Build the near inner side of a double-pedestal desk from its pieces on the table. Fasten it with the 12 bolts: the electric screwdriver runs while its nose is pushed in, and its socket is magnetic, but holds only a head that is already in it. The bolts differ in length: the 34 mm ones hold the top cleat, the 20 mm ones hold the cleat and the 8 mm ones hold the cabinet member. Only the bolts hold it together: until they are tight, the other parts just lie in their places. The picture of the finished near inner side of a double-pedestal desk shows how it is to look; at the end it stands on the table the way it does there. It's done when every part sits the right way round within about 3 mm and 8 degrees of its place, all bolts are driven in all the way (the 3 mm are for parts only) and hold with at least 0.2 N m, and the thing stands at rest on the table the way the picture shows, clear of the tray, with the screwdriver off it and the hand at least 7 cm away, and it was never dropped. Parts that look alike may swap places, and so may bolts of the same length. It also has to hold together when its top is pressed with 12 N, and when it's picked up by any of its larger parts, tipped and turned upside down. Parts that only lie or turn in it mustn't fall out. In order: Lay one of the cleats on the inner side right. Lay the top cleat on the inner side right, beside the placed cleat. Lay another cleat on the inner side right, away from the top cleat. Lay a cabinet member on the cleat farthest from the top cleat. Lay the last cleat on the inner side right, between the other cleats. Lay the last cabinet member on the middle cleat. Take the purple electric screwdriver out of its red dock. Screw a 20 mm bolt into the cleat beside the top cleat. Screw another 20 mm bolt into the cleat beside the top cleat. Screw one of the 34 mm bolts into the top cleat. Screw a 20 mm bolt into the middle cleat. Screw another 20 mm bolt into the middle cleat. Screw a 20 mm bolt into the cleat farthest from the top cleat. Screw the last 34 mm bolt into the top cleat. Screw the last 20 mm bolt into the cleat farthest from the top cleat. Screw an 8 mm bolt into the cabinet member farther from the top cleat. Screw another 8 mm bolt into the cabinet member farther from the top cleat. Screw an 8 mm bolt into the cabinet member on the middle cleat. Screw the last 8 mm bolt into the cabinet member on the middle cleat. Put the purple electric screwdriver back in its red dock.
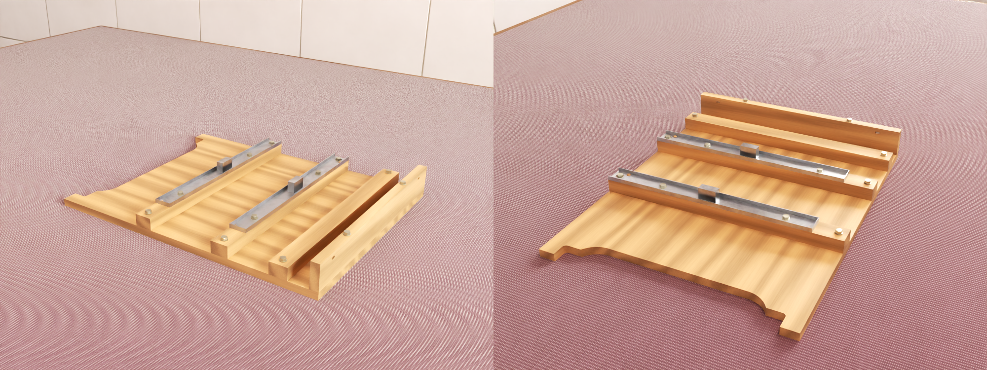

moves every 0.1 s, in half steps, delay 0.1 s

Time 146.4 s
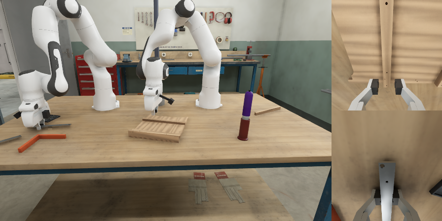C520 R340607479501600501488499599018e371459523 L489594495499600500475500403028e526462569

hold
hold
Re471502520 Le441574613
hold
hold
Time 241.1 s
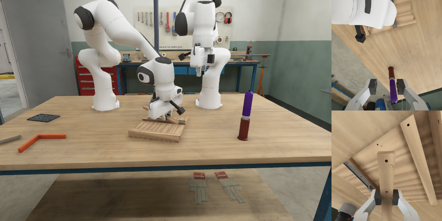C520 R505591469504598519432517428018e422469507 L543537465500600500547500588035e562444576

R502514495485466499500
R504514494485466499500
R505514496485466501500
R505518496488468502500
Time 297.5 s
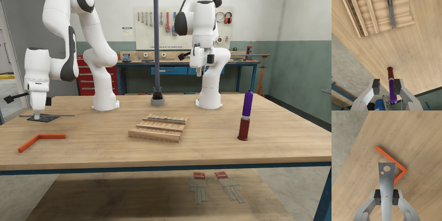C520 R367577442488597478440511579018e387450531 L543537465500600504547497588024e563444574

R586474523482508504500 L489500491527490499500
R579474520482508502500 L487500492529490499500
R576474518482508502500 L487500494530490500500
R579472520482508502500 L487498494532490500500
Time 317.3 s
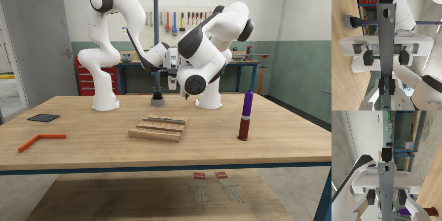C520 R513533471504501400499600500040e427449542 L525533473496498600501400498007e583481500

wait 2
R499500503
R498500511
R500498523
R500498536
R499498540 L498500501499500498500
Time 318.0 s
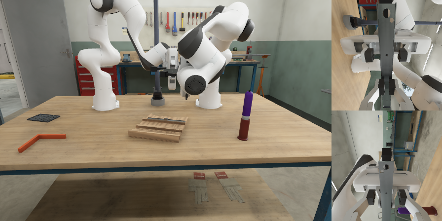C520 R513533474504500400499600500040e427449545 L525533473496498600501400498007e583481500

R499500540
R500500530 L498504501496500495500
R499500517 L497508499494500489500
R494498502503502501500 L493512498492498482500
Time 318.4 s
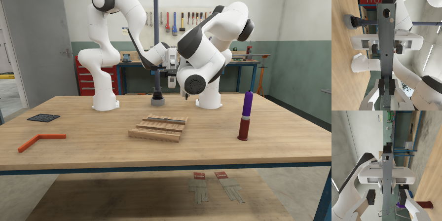C520 R513533482504500400499600500040e426448548 L524533473496500600498400500007e583480501

R488498489508504504500 L491518499487498475500
R476496472513506506500 L490522501483498470500
R464498457520510510500 L490524501483496468500
R452496447525512512500 L489524499482496466500
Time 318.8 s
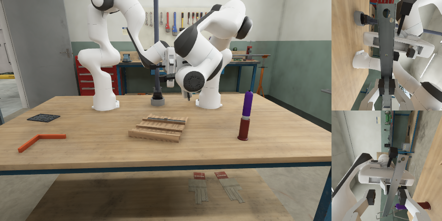C520 R510532480502505400497600505040e424447550 L523537473496509600482402508007e581478502

R445494443530512513500 L489524499482494466500
R439494445532510512500 L487522500483494468500
R436498450533510510500 L489524499483492468500
R431502458535510509500 L489524499483492468500
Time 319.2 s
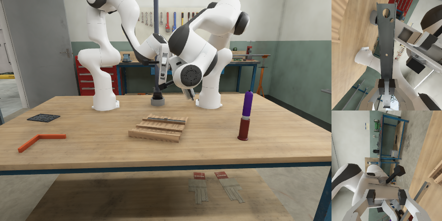C520 R497531467491528404488595529040e417444557 L520542473496523597455413519007e576473505

R426504464534508507500 L491524499481490469500
R421504468535508505500 L489522499481490470500
R421506472537506502500 L489522499481488470500
R421504474536506500500 L489522499483488470500
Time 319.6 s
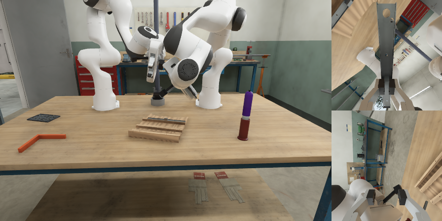C520 R482532460483550415485584553040e411443563 L518548473496536593435429525007e574470509

R422504476535504497500 L491522499483486470500
R419502479536504494500 L491524499481484470500
R414500483536502494500 L489524499481484470500
R413502485535500492500 L489524498482484472500
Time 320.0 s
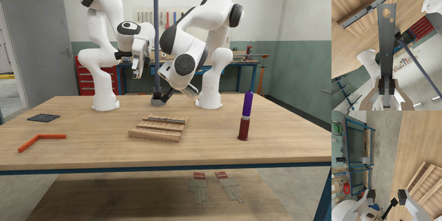C520 R465533455483571432489567573040e406442567 L516553473496548587418449525007e571466512

R409506489535500490500 L489524498482482472500
R407508494532500487500 L488522496482482472500
R404510499529500486500 L489522498483480474500
R403512506527498487500 L489524499481480475500
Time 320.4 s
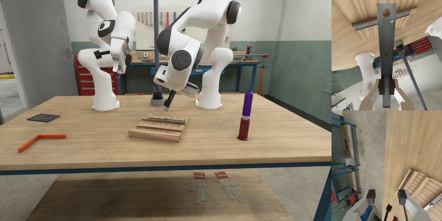C520 R448534453488585449492551586040e401442569 L514557472496558581407468519007e569464515

R403512514523498488500 L491524499481480475500
R408510521519500487500 L491526499481478477500
R417508524515500489500 L490526497481476477500
R435506520510500492500 L489524499482476479500
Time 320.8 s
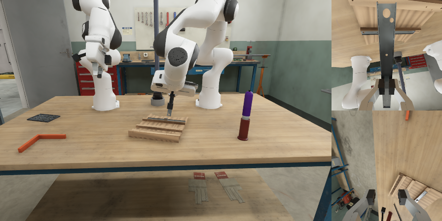C520 R426536456499594465495535594040e390444576 L511563472496570571401490505007e567461520

R456502515507500496500 L489522499482478479500
R475500508 L490522497482476479500
L490522497482474479500
R498502501 L489522498481474481500
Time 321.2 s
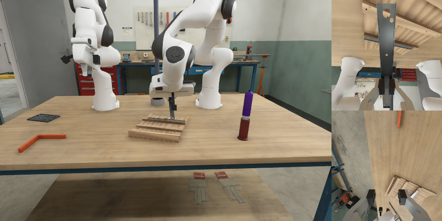C520 R418537459502595469496531595040e387445579 L509568471497579562401506487007e565459523

L491522499481474481500
R500500500 L491524499482474483500
L489522498482472483500
R500500500502500499500 L487522500482472485500
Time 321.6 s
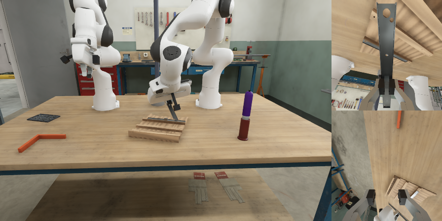C520 R418537459502595469496531595040e387445579 L507573471497587550407516467007e563457526

L489522499482472485500
L491522499483470487500
L489522499481470487500
L489522499481470487500
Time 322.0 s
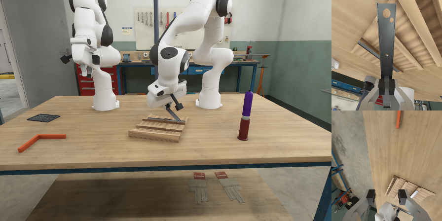C520 R418537459502595470496530595040e387445578 L505577471497592540417520447007e562456527

L489522498482470489500
L490522497482470489500
L490522497482470491500
L488522496483468493500
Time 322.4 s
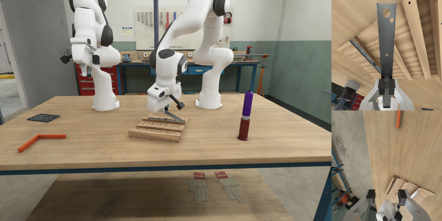C520 R418537459502595470496530595040e387445578 L503582470498596527433519428007e559456529

L486524496483468493500
L487524498481470494500
L489524498481470494500
L491524499482470496500
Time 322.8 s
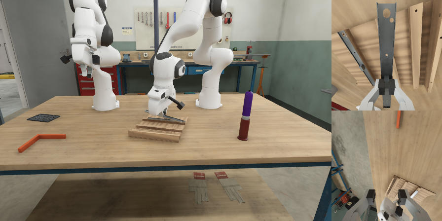C520 R418537459502595470496530595040e387445578 L500587469498599514453511412007e556457530

L491528499484474497500
L494532500489480499500e470514500
L496534501494488500500
L498530501496494499500e470514500
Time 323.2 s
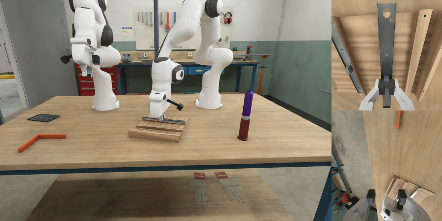C520 R418537459502595470496530595040e387445578 L499593469499600503472502404007e551459530

L500522500
L498512501
L500504500
hold
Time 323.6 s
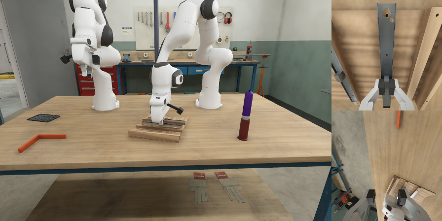C520 R418537459502595470496530595040e387445578 L498598469499600501474500403007e546461529

hold
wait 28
L502502499
L502506499498498501500
L502510499
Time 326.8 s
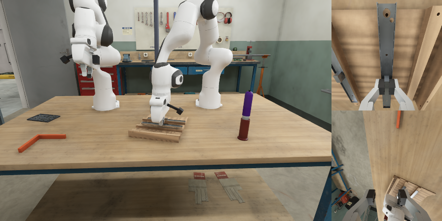C520 R418537459502595470496530595040e387445578 L499598469499600500475500403007e546462529

L500510500
L499510498
L500508500
L500506500499500498514
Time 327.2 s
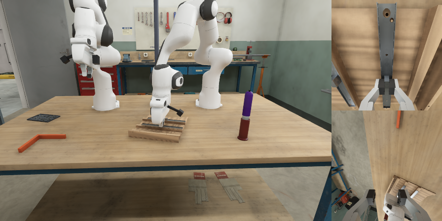C520 R418537459502595470496530595040e387445578 L499600469499600500475500403007e545463528

L500504500500500500508
hold
hold
hold
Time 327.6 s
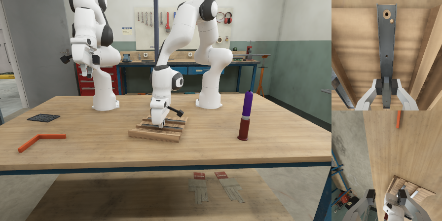C520 R418537459502595470496530595040e387445578 L499601469499600500475500403015e545463527

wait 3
L500498500500500500513
L500494500
L500490500
L500480500
L500470500
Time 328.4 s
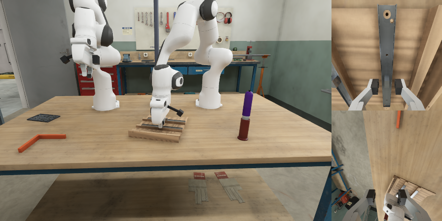C520 R418537459502595470496530595040e387445578 L499600469499600500475500403028e545463528

L498462501
L500462500
L500468500
L500478500
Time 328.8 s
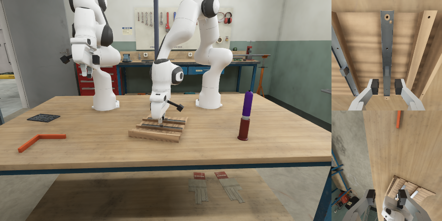C520 R418537459502595470496530595040e387445578 L498592469499600500475499403028e549458533

L500488500
hold
hold
hold
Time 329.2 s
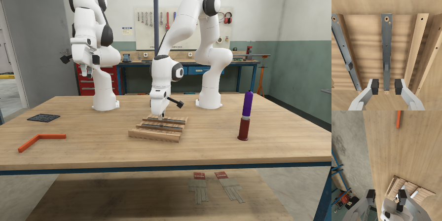C520 R418537459502595470496530595040e387445578 L498590469499600500475500403028e550457533

hold
Le482500517
hold
hold
hold
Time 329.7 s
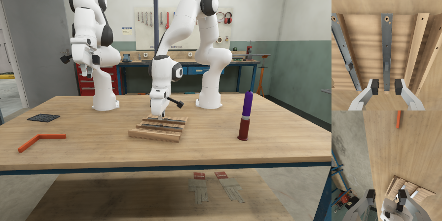C520 R418537459502595470496530595040e387445578 L499590469499600500475500403028e547457535

hold
hold
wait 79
R498500501500502500469 L502498499500500500526
R491502499500504500500 L505492496500502500500
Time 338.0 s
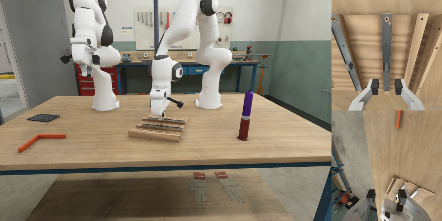C520 R418537459502595470496530595040e387445578 L499590469499600500475500403028e547457535

R480508498502510499500 L512480492500504500500
R464518500506518498500 L520462485500510500500
R448526501508526497500 L530444477500514500500
R434532504509530497500 L538430470500516500500
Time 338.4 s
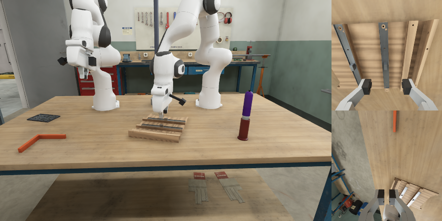C520 R411540459500596473509527596008e388444577 L503582466499600500469500405054e552454538

R427536504509534497500 L543422466500518500500
R425536504509536497500 L546418467499522498500
R426536506509536497500 L550422468499522498500
R427536510511536496500 L555428469500522500500
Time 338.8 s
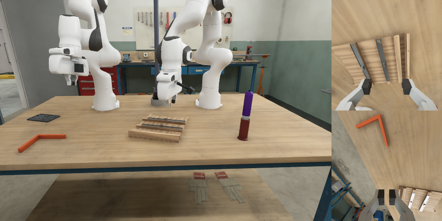C520 R395548460497598480533520592008e390443573 L512566459499600499454499411054e562448544

R428538512511536496500 L560432467500522500500
R426538513509536497500 L563434468500526500500
R427538516510536499500 L567438469499528498500
R426536519510536499500 L574442468499528498500
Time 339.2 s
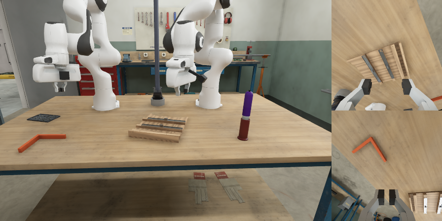C520 R380556462495599489557511581008e391443566 L526552453499600499438499421054e570445549

R427536523510536499500 L578446469502528499500
R428536525510536499500 L581456472502530499500
R429538528510536499500 L586468475499530498500
R430540530508536499500 L588486480499532498500
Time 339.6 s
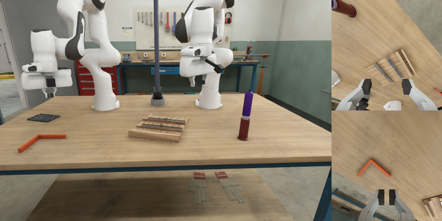C520 R366563467495600497575505566008e391443561 L540543447499600500424499435054e575444551

R431542534509536501500 L592498484500532500500
R433542533511536501500 L595506489500534500500
R431542534511536501500 L600508491499534498500
R433542538510536499500 L601512497499534498500
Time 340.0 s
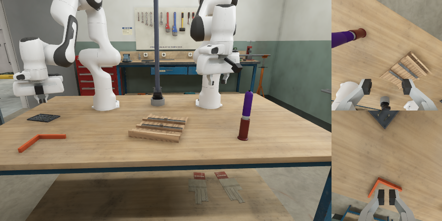C520 R350572474497600506591501541008e390444550 L563543444499600500409499459054e579444553

R434540542510536499500 L597514505499534498500
R436540543509536501500 L596512508499534498500
R439542544510536503500 L590508509499532498500
R440542548511536501500 L580506513499528498500
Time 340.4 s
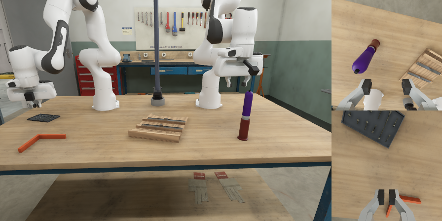C520 R337581483500599514599498516008e388447539 L583546446499600500401499484054e583444554

R441540550511536501500 L565502512500522500500
R442542554511536501500 L545500508502516499500
R447542550511534501500 L527498505501508497500
R455538547509532501500
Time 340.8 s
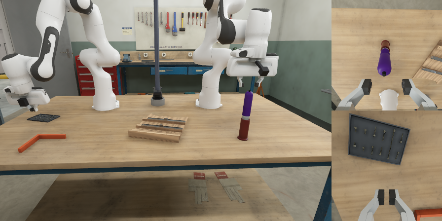C520 R324590494505598521599498489008e384452529 L593546448500600500400500496054e585444555

R463528540508526504500 L503500501500500500500
R474518528505518502500
R486510515503510501500
R494506508
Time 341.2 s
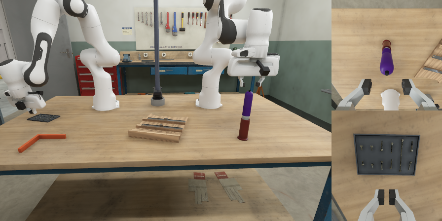C520 R319594500507597524597499474008e380455524 L593546448500600500400500497054e585443555

R499502503
hold
hold
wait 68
L500506500
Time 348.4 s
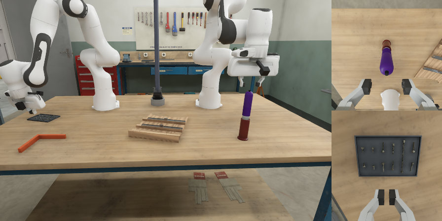C520 R318595501507597524597500474008e380455524 L593546448500600500400500496054e585443555

L500512500
L500522500
L499528498
L500534500
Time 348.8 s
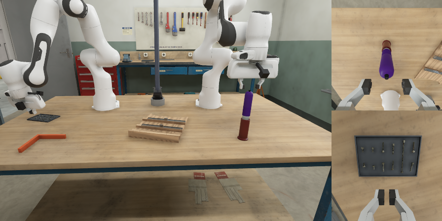C520 R318595501507597524597500474008e380455524 L593550448500600501400500496054e584444553

L500536500
L500536500
L500534500
L500526500
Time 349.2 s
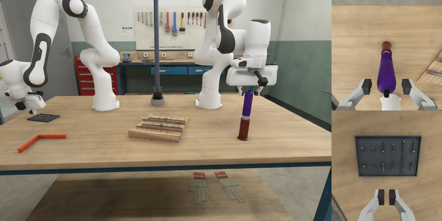C520 R318595501507597524597500474008e380455524 L593557448500600501400500496054e582445549

L500520500
L500512500
L500508500500500500460
L500502500498500501460
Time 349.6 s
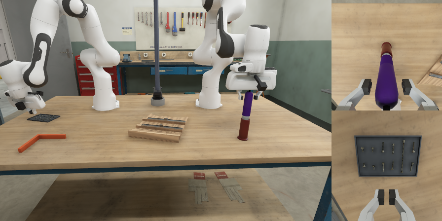C520 R318595501507597524597500474008e380455524 L593560448499600500400500497053e582445547

L500500500500500500460
L500500500500500500462
hold
L500500500
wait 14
R501502502498500501500
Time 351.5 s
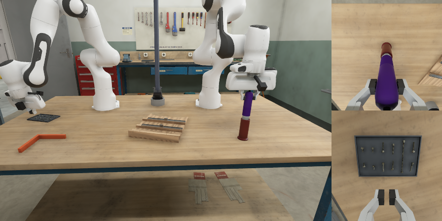C520 R318595501507597524597500474008e380455524 L593560448499600500400499497034e582445547

R500508506494500502500
R500512513488500502500
R499516517482500504500
R498518524477500506500
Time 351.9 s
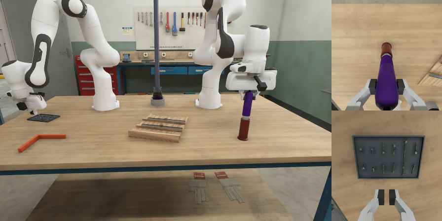C520 R318596502506598518597499474008e379455525 L593560448500600500400500497034e582445547

R498520524475500507500
R497518522477500506500
R499514517483500506500
R501510515489502504500
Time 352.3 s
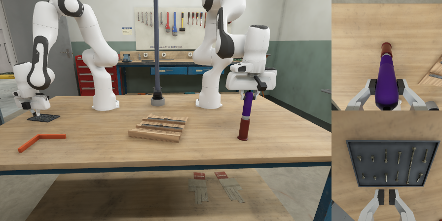C520 R318600507501600502597499475008e374455528 L593560448499600500400499497034e582445547

R501506508
R499502504498500501500
hold
hold
